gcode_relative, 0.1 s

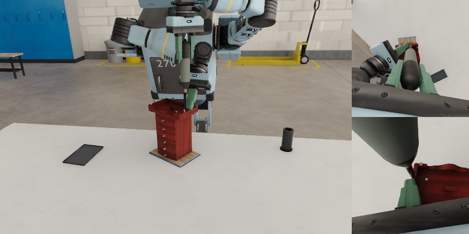R 514 123 221, 63 -14 -76, -22 -98 0, 0. L 525 113 400, 3 -3 -100, 64 -76 4, 32. Base. Camera 1450 275 575, -90 -20 -38, -20 98 -4

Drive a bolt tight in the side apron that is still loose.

T2 G91 G1 X0.3 Y-0.4 Z-2.2 A0.0 B0.0 C0.0 S21.8
